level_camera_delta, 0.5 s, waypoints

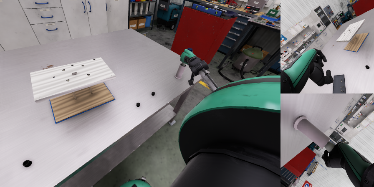R 364 354 700, 63 10 77, -77 15 61, 0, tips 35 64 102, 20 39 66, 5 37 67, -10 34 61, -22 32 59. L -453 242 28, -4 94 34, 9 34 -94, 18, tips 17 -24 106, 17 -70 108, 6 -44 74, -10 -40 66, -21 -39 60. Base. Head -41 39. Camera 494, 8 72 69, 99 -11 0

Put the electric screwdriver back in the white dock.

R500512499500500500500t500501499i500505490m500508494r499511496l501508489 L500500500500500500501t500500500i500500500m500500500r500500500l500500500 B500500500
